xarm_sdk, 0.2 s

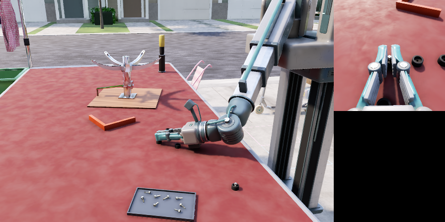R 628 304 28, 83 -50 -25, -51 -86 0, 6. Base. Camera 783 1169 456, -19 -91 -36, -98 20 0
arm.set_servo_cartesian([627.8, 304.0, 28.5, -179.9, -75.7, -30.8])
arm.set_gripper_position(52)
base.move(0.0, 0.0, 0.0)

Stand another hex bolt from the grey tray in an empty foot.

arm.set_servo_cartesian([627.7, 304.1, 28.3, -180.4, -75.7, -30.3])
arm.set_gripper_position(178)
